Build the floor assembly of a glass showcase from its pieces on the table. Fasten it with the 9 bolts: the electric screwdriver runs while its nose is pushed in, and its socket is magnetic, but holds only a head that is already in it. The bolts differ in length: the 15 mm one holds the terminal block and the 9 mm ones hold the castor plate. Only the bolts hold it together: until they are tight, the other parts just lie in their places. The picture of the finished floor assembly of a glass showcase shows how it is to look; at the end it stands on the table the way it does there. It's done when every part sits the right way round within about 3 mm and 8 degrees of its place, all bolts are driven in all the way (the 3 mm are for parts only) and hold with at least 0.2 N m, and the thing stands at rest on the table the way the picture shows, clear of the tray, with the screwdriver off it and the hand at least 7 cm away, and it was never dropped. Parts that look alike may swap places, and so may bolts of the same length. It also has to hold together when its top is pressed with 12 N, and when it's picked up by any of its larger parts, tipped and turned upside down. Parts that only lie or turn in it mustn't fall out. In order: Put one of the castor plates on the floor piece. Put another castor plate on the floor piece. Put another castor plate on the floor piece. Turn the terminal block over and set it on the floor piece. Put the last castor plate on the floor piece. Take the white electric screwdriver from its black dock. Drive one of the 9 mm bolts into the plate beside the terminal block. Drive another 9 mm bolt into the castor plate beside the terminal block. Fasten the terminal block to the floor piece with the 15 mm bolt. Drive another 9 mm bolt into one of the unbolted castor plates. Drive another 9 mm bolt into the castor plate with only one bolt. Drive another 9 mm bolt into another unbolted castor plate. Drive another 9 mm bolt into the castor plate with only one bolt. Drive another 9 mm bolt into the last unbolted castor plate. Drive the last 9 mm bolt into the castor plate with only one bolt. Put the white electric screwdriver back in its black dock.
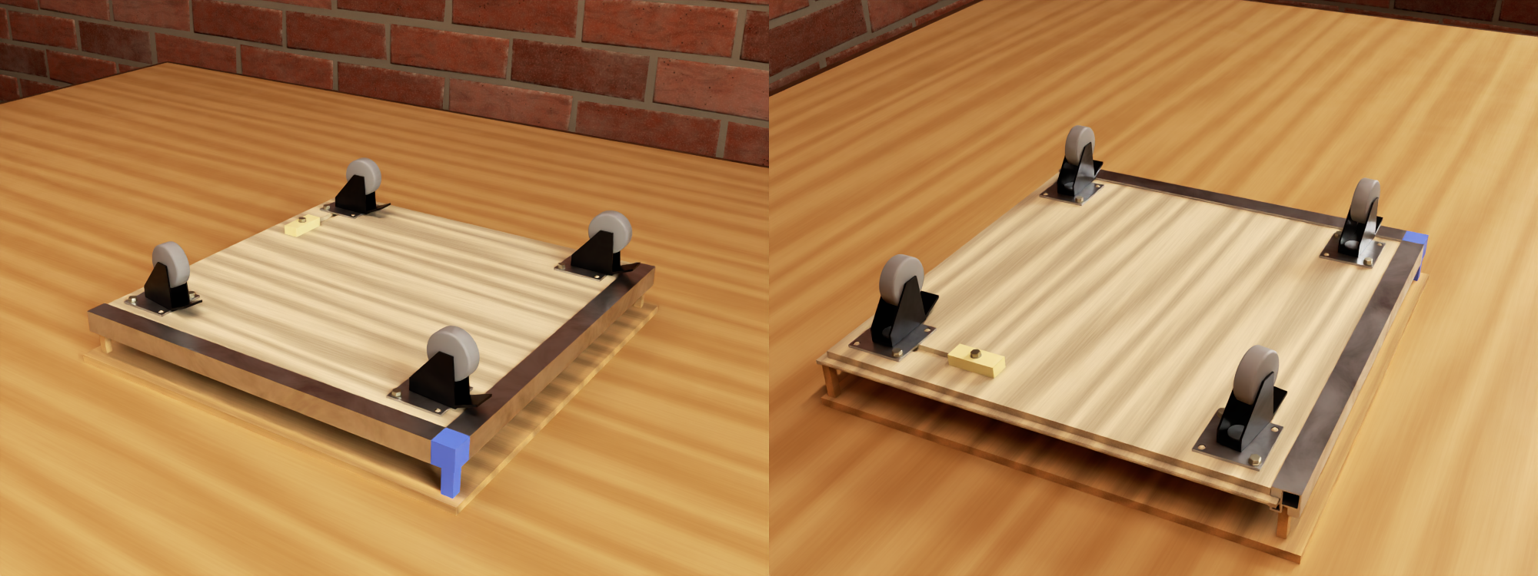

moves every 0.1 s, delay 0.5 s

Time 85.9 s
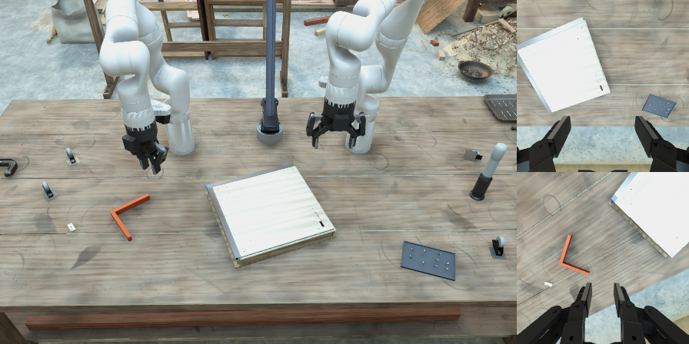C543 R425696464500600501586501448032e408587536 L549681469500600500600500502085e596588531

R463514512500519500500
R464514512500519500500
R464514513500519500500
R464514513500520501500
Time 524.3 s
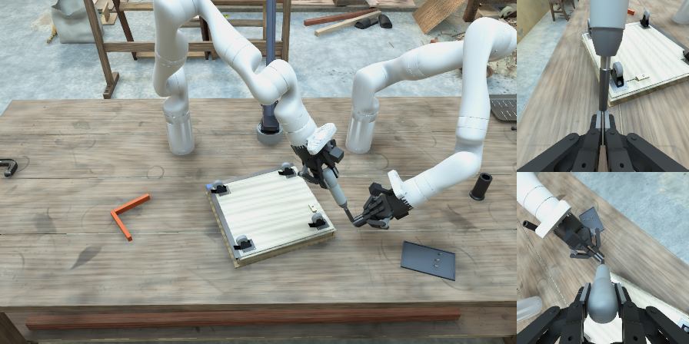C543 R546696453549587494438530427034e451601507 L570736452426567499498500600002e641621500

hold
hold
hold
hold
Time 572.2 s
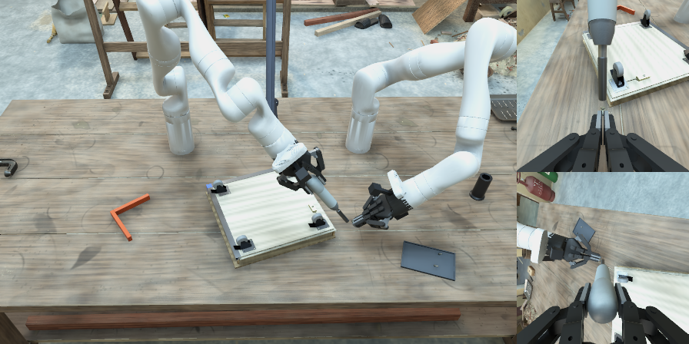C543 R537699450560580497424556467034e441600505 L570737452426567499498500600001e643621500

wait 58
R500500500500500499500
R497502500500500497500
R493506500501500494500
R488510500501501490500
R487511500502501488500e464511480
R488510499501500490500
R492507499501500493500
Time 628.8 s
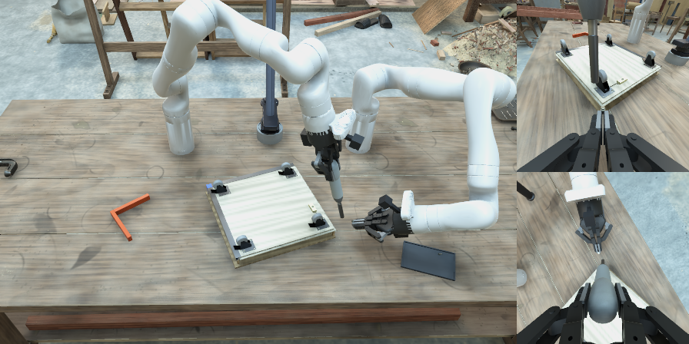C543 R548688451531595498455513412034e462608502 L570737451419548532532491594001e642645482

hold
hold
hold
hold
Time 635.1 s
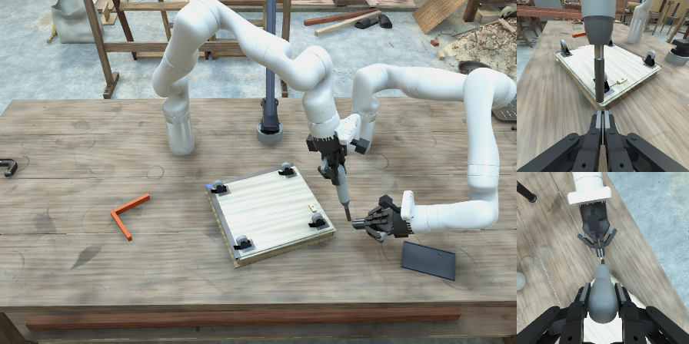C543 R552692451533594497456513411034e464609502 L570737451419548532532491594001e642645482

R500500500
R500500497
R501500497
R502499501 L500499500
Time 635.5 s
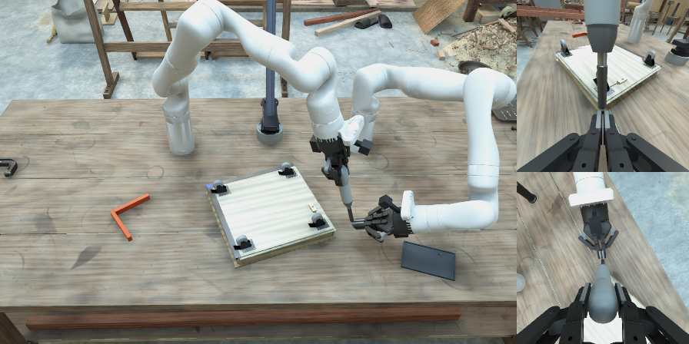C543 R554693452533594497456513411034e466610501 L570737451419548532532491594001e642645482

R502498502
R500500501
R499501500
hold
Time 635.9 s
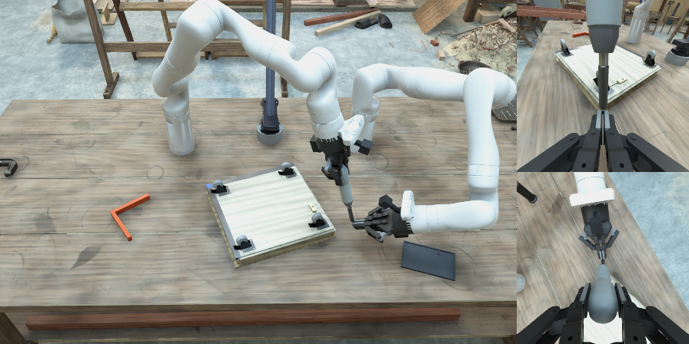C543 R554693452533594497456513411034e465610501 L570737451419548532532491594001e642645482

hold
hold
hold
hold
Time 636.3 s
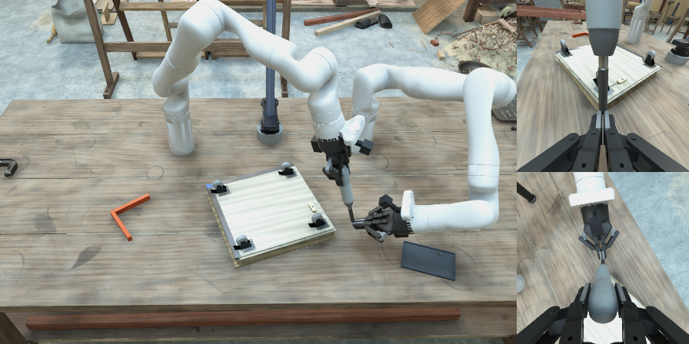C543 R554693452533594497456512411034e466610502 L570737451419548532532491594001e642645482

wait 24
L500500500500500500514
L500500500500500500506
hold
hold
hold
hold
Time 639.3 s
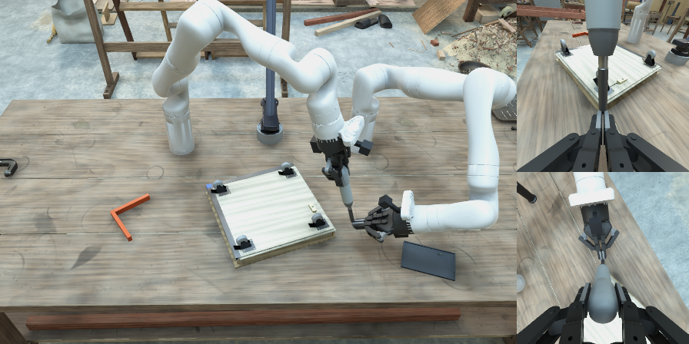C543 R554693452533594497456513411034e466610501 L570737451419549532532491594001e642645482

R500497500 L501500499
R499496500 L504499499
R497493501 L509496497
R493490503 L515493496501500498500
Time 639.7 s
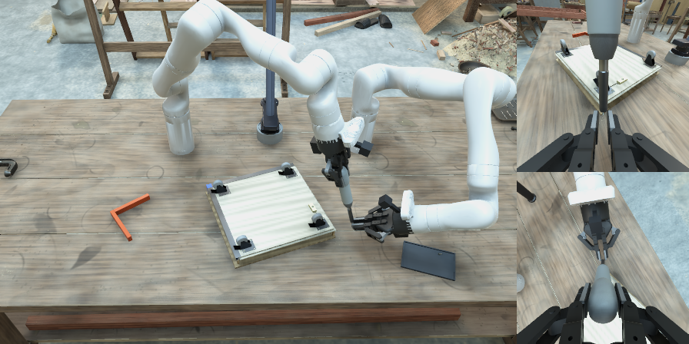C543 R554694452533594498456513411034e466611501 L570737451419549532532491594012e642644482

R485488507501501501500 L520490495501499495500
R476489513501503502500 L523487494500499491500
R467490519501504503500 L526486495500499487500
R460491523501504504500 L527486496500498483500
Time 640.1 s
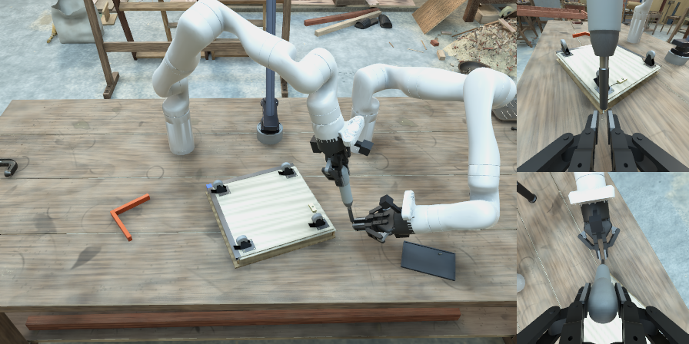C543 R554693452533594497456513411034e466610501 L571737451419549532532491594012e643645482

R456493525502504505500 L528488497500498481497
R455495526502505505500 L529490496500497480500e475468510
R456496527501505505500 L528493495500497480500
R456497527501505505500 L528495496499497480500
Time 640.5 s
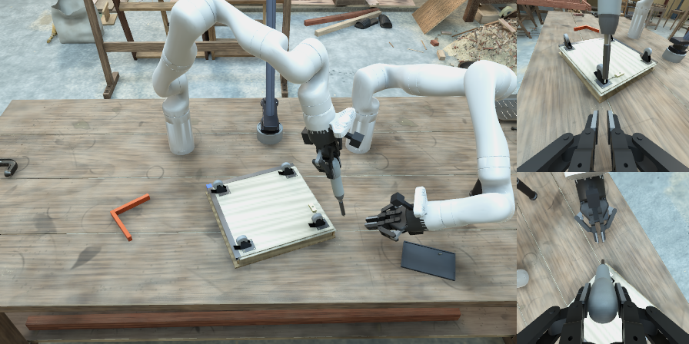C543 R546689456531595497453513413034e461606505 L580732448423556531529488595012e642641485

R455499526501505505500 L529499496498497480500
R454501526502505505500 L529501496498496481500
R455502527501505505500 L529504496498495481500
R455503527501505505500 L529507496497495480500
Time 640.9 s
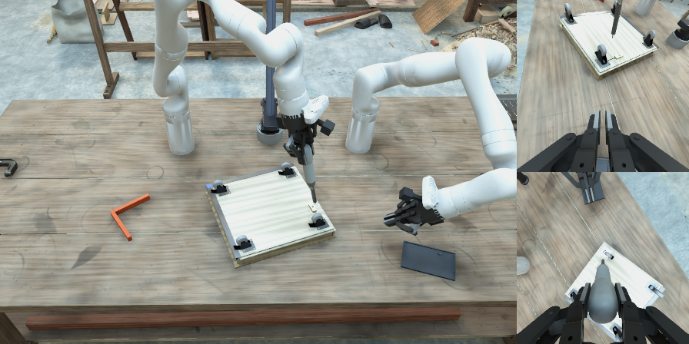C543 R529687467525597497447511416034e450596516 L591728447439574528521481596008e635627489

R455505527501505505500 L528509496497496480500
R455508526501505505500 L529512496497496481500
R455510526501505505500 L529515496496495481500
R455511526501505505500 L528517497495495481500
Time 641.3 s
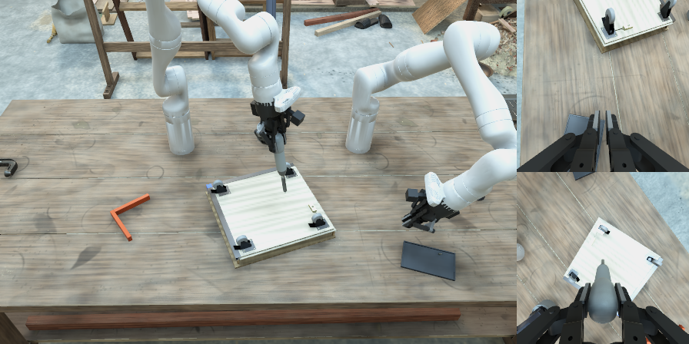C543 R510687478519598497440509420034e440588530 L604727445460589523510479597008e626618493

R459513523501504505500 L528519496494495481500
R465514520500504504500 L529523497494495481500
R474515514500503503500 L526524497494495482500
R484515508500502502500 L522524497495496485500
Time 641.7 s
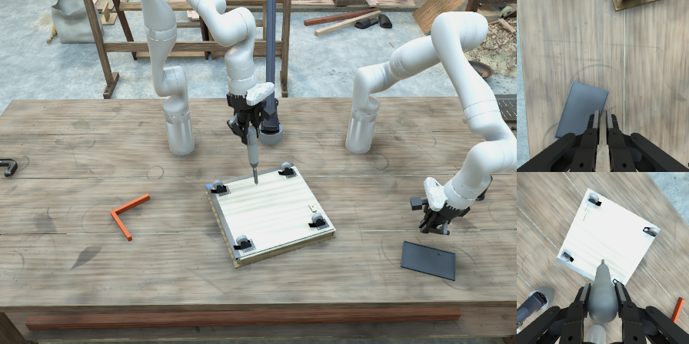C543 R491690489512599497434505425034e432584544 L616732443484597517498482598008e618613495

R492513503 L517520498496497489500
R498509500 L510516499497498493500
R500505499 L504511500
L501507500500500498500
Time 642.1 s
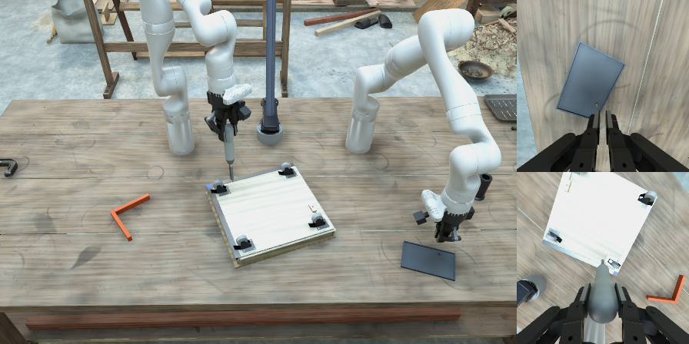C543 R475696499506600496429502429034e427583556 L628740441509599509487492599008e609611494

L500503500500500499500
hold
hold
hold
